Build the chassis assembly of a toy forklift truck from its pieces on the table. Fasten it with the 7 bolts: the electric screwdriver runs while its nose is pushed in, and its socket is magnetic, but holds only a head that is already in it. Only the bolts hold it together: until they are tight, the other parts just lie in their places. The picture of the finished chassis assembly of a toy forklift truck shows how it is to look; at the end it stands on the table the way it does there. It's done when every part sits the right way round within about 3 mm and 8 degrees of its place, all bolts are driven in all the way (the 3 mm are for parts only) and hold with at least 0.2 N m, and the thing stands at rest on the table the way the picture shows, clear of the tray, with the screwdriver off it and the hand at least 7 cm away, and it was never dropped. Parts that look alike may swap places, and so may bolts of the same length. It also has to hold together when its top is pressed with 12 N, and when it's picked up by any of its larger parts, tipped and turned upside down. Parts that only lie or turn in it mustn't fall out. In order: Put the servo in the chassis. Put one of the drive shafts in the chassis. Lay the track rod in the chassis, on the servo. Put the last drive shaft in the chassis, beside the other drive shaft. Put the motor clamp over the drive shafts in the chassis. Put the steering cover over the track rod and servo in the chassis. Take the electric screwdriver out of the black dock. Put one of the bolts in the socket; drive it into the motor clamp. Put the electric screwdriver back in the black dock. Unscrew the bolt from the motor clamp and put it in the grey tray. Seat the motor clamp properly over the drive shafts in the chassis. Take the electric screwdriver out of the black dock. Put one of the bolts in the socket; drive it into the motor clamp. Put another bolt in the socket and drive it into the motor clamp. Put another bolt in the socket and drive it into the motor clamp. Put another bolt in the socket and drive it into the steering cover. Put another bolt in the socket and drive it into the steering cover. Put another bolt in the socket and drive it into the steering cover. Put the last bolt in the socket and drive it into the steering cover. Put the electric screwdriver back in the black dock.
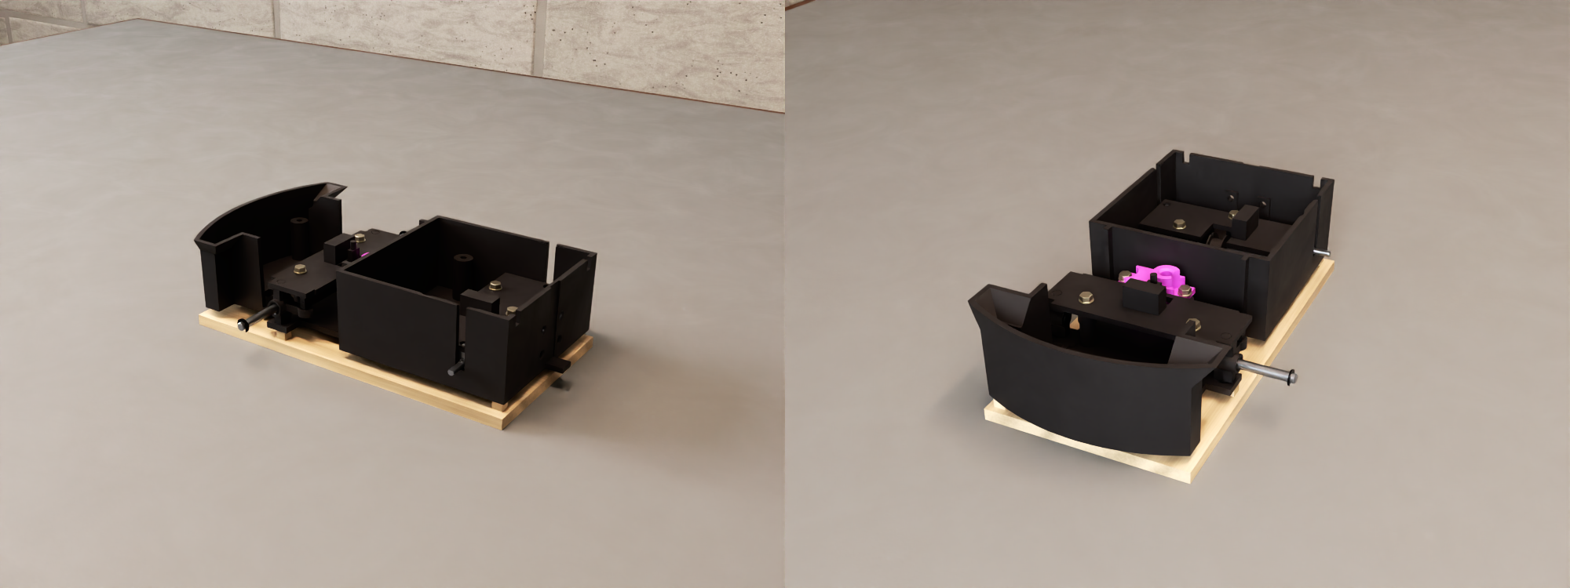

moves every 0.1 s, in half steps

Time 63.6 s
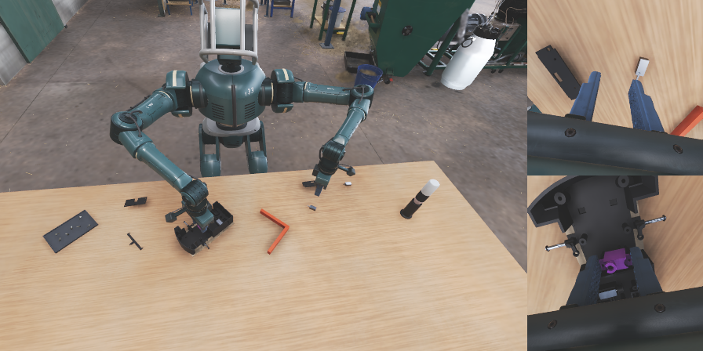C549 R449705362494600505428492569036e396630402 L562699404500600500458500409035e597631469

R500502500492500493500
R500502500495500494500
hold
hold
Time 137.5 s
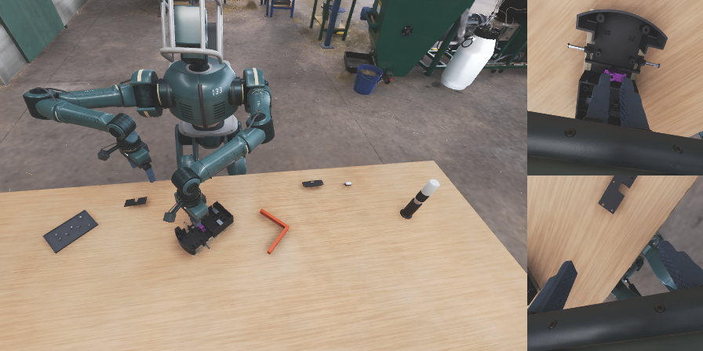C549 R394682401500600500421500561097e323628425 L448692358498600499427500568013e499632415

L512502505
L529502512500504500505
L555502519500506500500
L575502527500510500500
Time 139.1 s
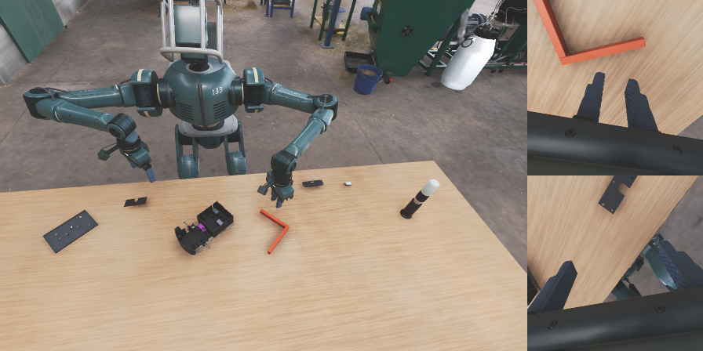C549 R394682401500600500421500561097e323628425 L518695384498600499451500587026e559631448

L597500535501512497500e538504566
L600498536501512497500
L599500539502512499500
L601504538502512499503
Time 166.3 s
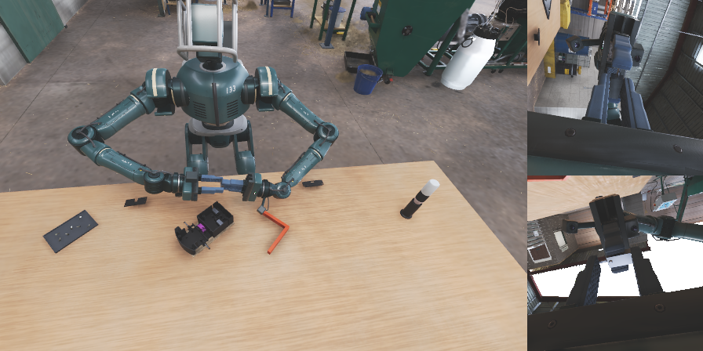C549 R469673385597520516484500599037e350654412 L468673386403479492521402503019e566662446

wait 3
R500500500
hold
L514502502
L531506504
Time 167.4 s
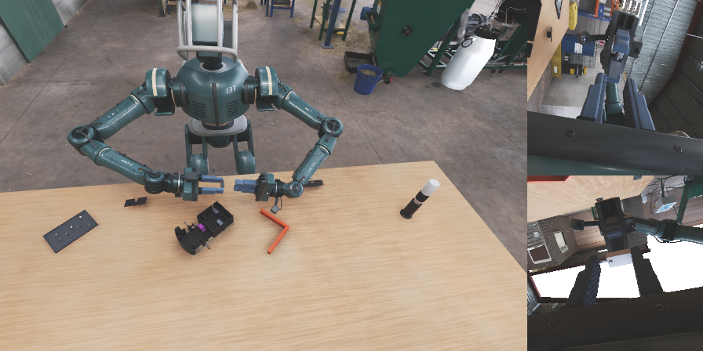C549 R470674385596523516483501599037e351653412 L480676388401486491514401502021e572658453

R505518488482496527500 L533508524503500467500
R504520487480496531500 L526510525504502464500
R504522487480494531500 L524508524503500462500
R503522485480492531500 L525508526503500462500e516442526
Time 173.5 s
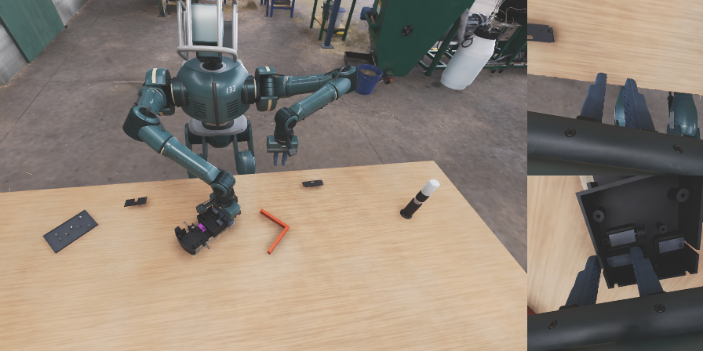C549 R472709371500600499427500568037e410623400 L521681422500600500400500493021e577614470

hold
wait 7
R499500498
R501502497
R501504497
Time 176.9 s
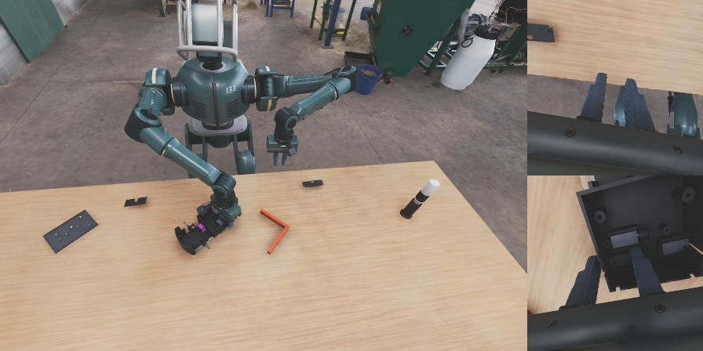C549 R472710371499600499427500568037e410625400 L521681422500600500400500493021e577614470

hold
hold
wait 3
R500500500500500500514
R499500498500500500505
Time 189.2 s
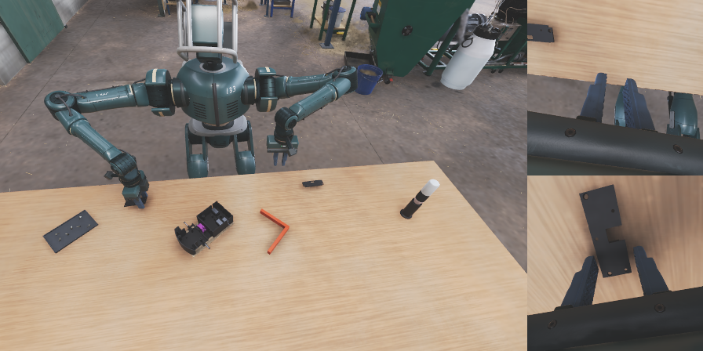C549 R387715392500600500492500600043e329636434 L521681422500600500400500493021e577615470

R500500500
R500500500500500500496
hold
R500500500500500500496
R500500500500500500496
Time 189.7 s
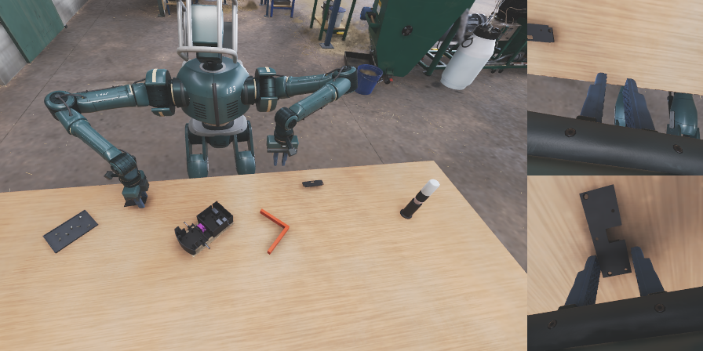C549 R387715392500600500492500600035e329636434 L521681422500600500400500493021e577615470

R500500500500500500496
R500500500500500500496
R500500500500500500496
R500500500500500500496
hold
R500500500500500500496
hold
hold
R500500500500500500505
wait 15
R500494500 L495500498500498504500
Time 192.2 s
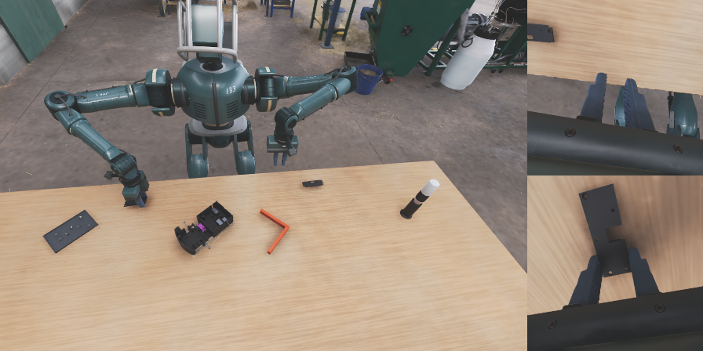C549 R387715392500600500492500600032e329636434 L521681422500600500400500493021e577615470

R500480500 L483498493497492515500
R505458502499500498500 L474498489497488524500
R515438503501500493500 L470498486498488530500
R534436505503498485500 L466498486497486533500
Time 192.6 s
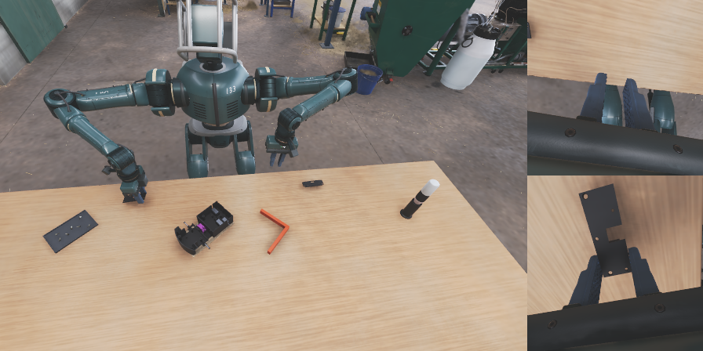C549 R388709393502600500493500600032e328635437 L516681421488599498402487487021e578618472

R556452507505498475500 L466498486497486533500
R573468510507498465500 L468498485497486533500e512520514
R577474510508498462500 L468496485500486534500
R576472508506498463500 L467496488500486534500
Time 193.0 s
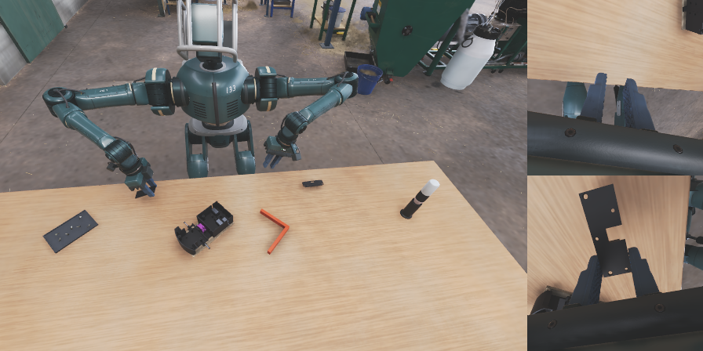C549 R400699394522598504491498600032e328633436 L509681417464593494410464477021e581622475

R576470508505498461500 L466498486500488534500
R577470510505498461500 L467496488502488535500
R579470509505498461500 L469494487504488534500
R578468507505498461500 L469492487501488533504
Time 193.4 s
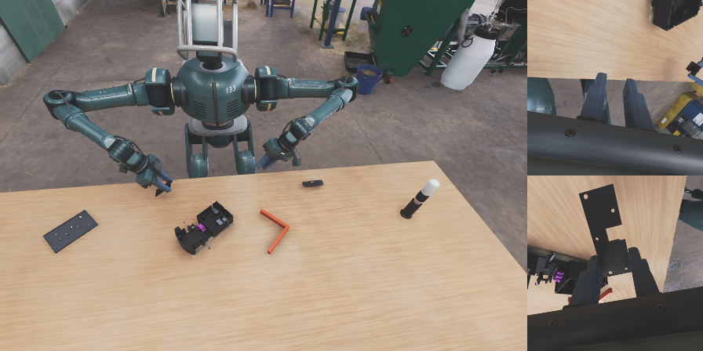C549 R419692396551586508488497599032e330634434 L501680414440579491427441467021e582628476

R576468508505498461500 L469492487502488535500
R574468509506498463500 L469494489504490534500
R574466509506498463500 L471494488507490535497
R573466507505498461500 L470494486507492535500
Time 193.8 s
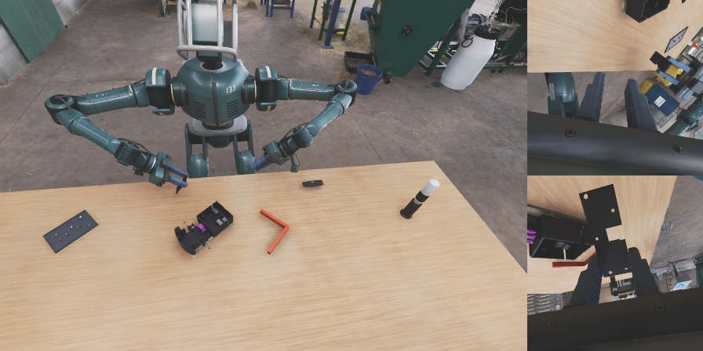C549 R436684398572568512486497599032e332636430 L494678412423562487447425459022e583633476

R571468506505498461500 L470494486506492533500
R571468506503498462500 L470492486507492535500
R572466508503500462500 L470492486507494535500
R570466509505500461500 L473492487507494535500
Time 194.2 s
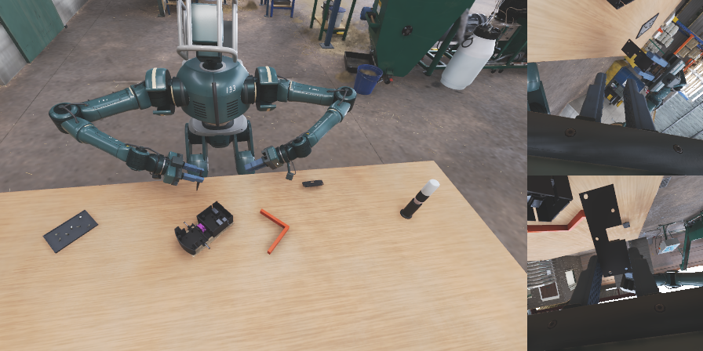C549 R451677399588546515484498599032e336642424 L488677409410541485470417453022e583638474

R570466509505500461500 L473490487507494535500
R563468508503500467500 L473490487507496535500
R548476506502500474500 L473492487509496534500
R531484504502500483500 L476492488509498534500e492534480
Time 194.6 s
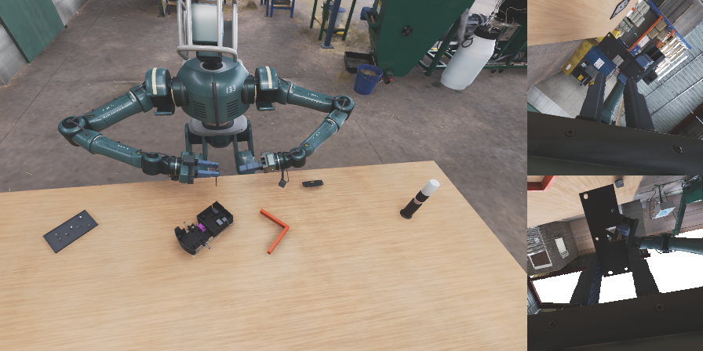C549 R465671401596523516484500599032e342651419 L482675406403518484493415447022e582646470

L478492489508498532500
R503498501 L484494490516498526500
L492498497535498516500
L498498501557498514500
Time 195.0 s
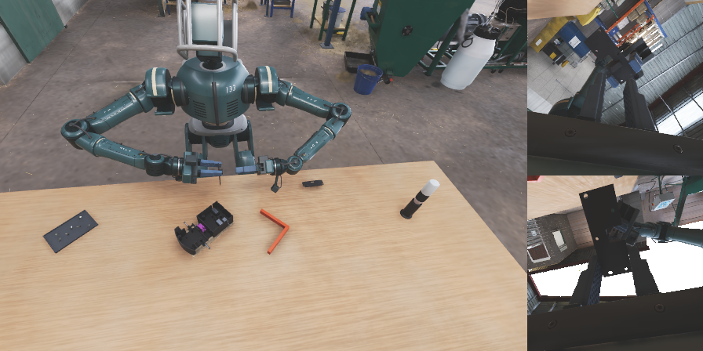C549 R466670401597519516484500599032e343652418 L479674404401502483509425435022e580651467

L501500502577498514500
L500500500589498515500
L498500501591500516500
L498500501591500516500e498474488
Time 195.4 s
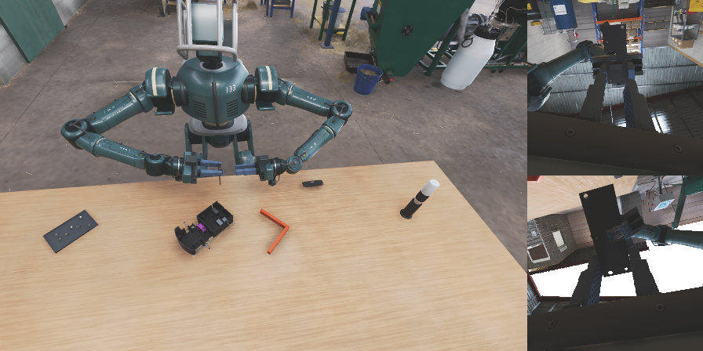C549 R466670401597520516484500599032e343652418 L478674404401502483516478404022e580648465

L500500500591498516500
L500500500591498516500
L500500500592498518500
L500500500592498518500e495472487
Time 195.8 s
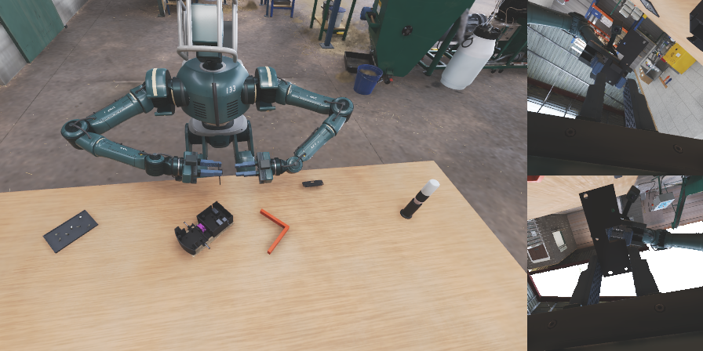C549 R466670401597520516484500599032e343652418 L479673404401501483516547413022e580643463

L500500500591500516500
L500500500591500516500
L500502500594498517500e497490495
L502498499586498514500e500498500
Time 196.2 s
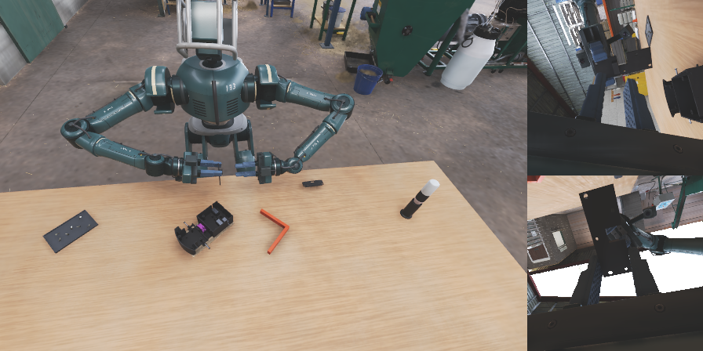C549 R466670401597520516484500599032e343651418 L479673404401501483508593464022e578638461

L502500499572500512500
L502500499549500508500
L500500500522500504500e499502503
L500498500505500502500
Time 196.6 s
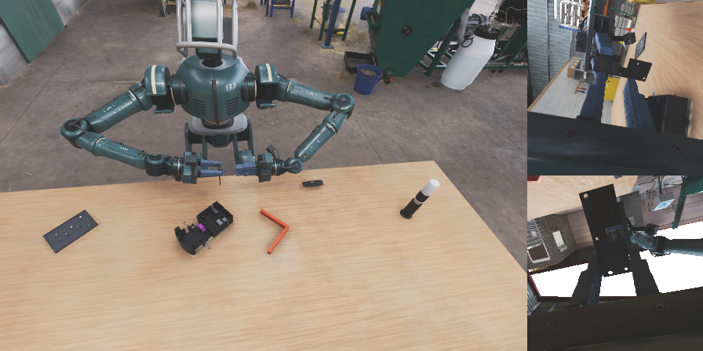C549 R466670401597520516484500599032e343652418 L479673404401502483501600501022e578637461

L500500500
R500496500499500498500
hold
hold
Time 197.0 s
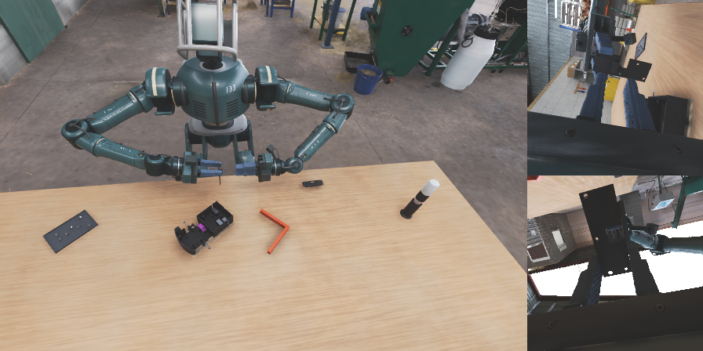C549 R466670401597519516484500599032e343652418 L479673404401501483501600501022e578637461

hold
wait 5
L493500499
L482500496498500501496
L469500493
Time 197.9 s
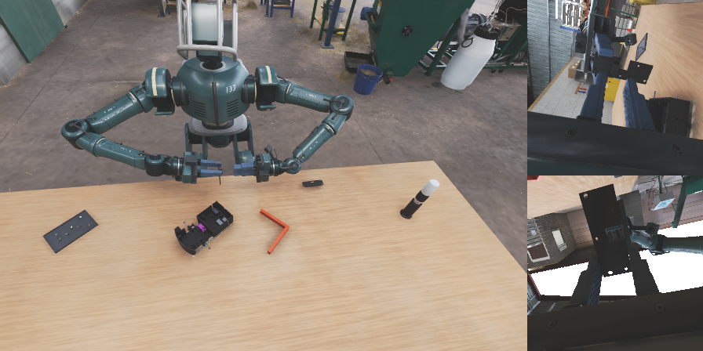C549 R466670401597519516484500599032e343652418 L477673403401501484501600501022e578638460

L457500491498500501496
L453500493
L460500492498500501500
L469500493
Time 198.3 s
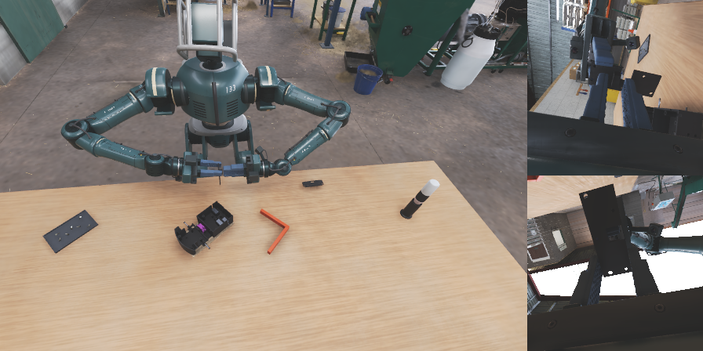C549 R466670401597519516484500599032e343652418 L467673401401500484500600499018e574641453

L478502496
L485500497
hold
hold
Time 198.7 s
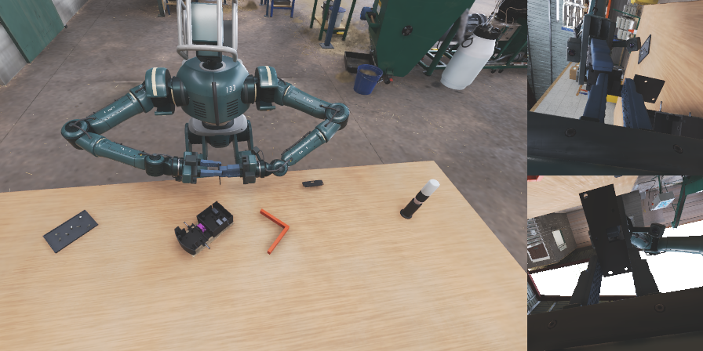C549 R466670401597519516484500599032e343652418 L464673401401500484500600499018e573642451

hold
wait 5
L500500500500500500494
hold
L500500500500500500496
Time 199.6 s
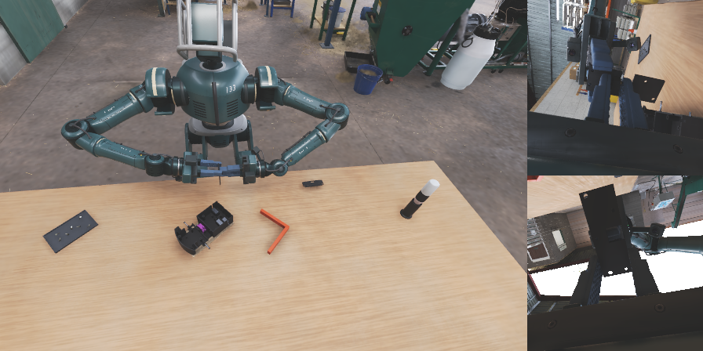C549 R466670401597519516484500599032e343652418 L464674401401500484500600499012e573642451

hold
L500500500500500500497
hold
hold
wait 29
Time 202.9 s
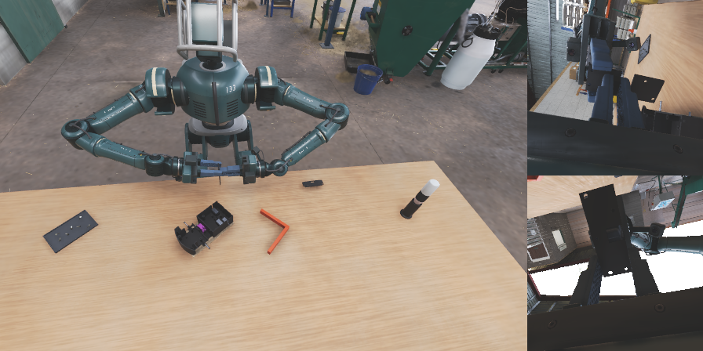C549 R466670401597519516484500599032e343652418 L464674401401500484500600499007e573642451

R500500500500500500515
R500500500500500500509
hold
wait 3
R497500499
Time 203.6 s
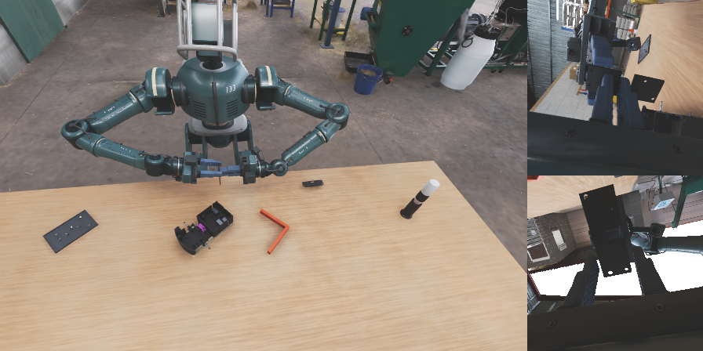C549 R466670401597519516484500599041e343652418 L464674401401500484500600499007e573642451

R484498499
R467496497
R449492493499500503500
R439494491499500507500 L500500500496500500500
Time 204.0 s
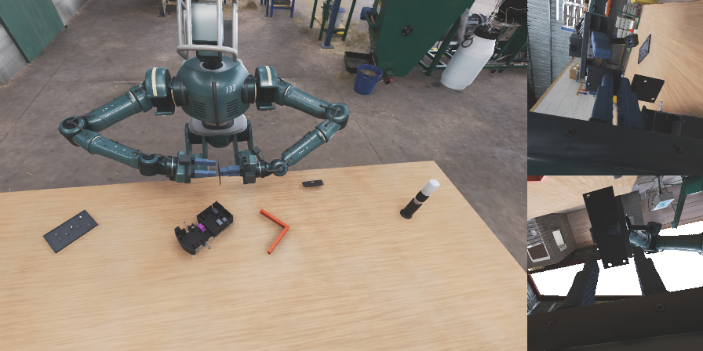C549 R460669400597520516484500599041e338651423 L464674401401500484500600499007e573642451

R441500495498498517500 L500500500476500497500
R451510501495498530500 L500500500452500491500
R458514501493500535500 L502500499430500487500
R459514503493500535500 L501500502414500486500
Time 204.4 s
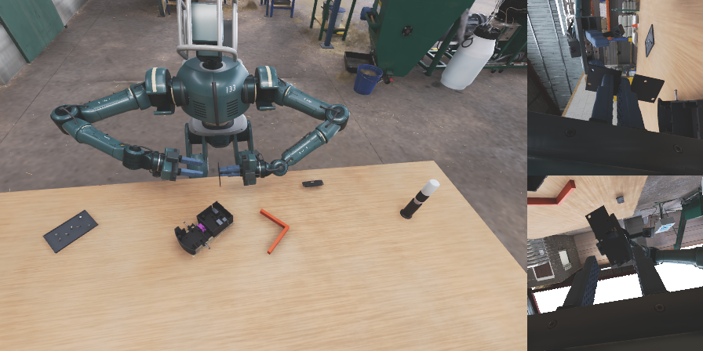C549 R448670400591538515483500599041e333644428 L465674401401500484506594467007e574645452

R459516503494500537500 L500500500407500485500
R458518501494500537500 L500500500406500483500
R459518503494500537500 L500500500406500483500
R459516503492500538500 L500500500406500483500
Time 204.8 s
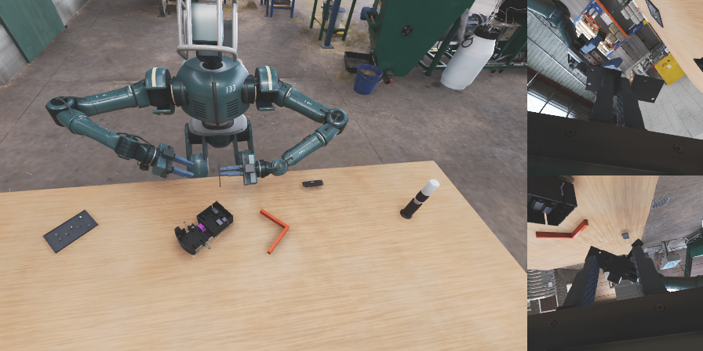C549 R440673401580559514483500599041e331638431 L464674401401500484514557419007e575651455

R456514502492500538500 L500500500404500484500e502522508
R456514502494500537500e503476501 L500500500404500484500
R456516502494500537500 L500500500406500483500
R457514504494498537500 L500500500406500483500
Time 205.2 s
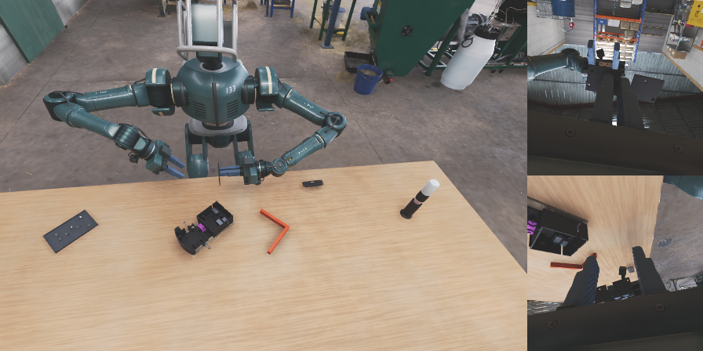C549 R431676401561579510484500599041e331633431 L464674401401500484516487402007e575657457

R457514504494498537500 L500500500407500485500
R454512503492500538500 L500500500406500483500
R454510503492500538500 L500500500406500483500
R454510503494500537500 L500500500406500483500
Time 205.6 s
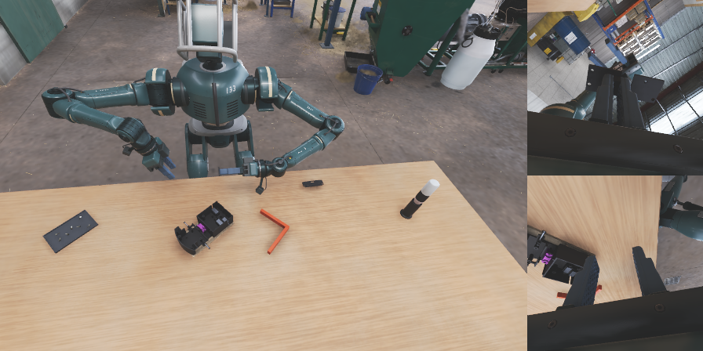C549 R421679402537593506483500599041e333629430 L465674401401500484511425435007e574663459

R454510502494500537500 L500500500407500485500
R454508502494500537500 L500500500407500485500
R457508504495500534500 L500500500419500488500
R465506502495500530500e512480492 L499502498440500488500
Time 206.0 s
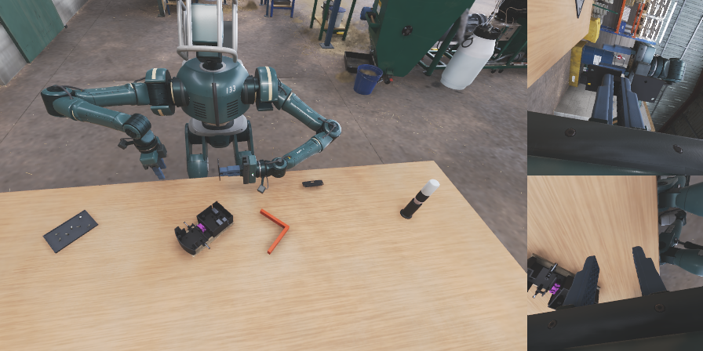C549 R411681403511599502484500599041e335626428 L464674401401500484500400498007e573669461

R479504502496500518500 L499506494464502483500
L496510488483502475500
L495516482491502469500e502440465
R500500500 L495520478491502466500
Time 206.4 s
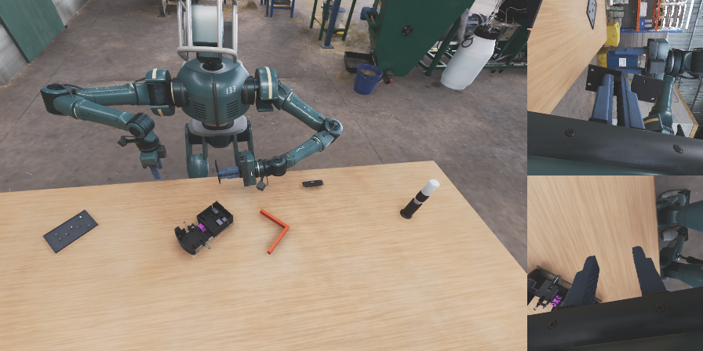C549 R407682403500600499484500599041e336625427 L464676399402514484483404523007e573663457

L497518477493502465500
L498518479493504465500
L501518479493504465500
L501518479492506463500
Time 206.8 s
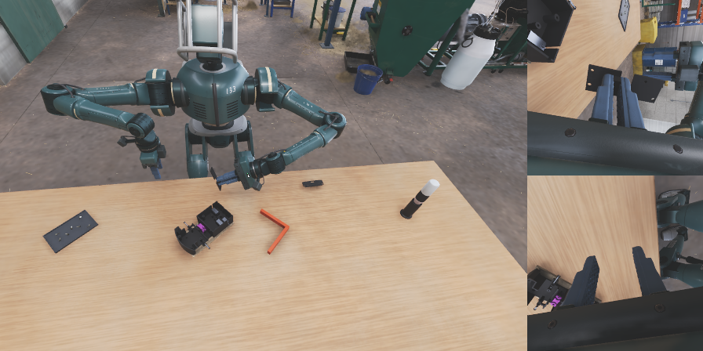C549 R407682403500600500484500599041e336625428 L463680394408537485460413530007e571650449

L501516479493506465500
L501516479493506465500
L502518481493508465500
L502518481493510465500
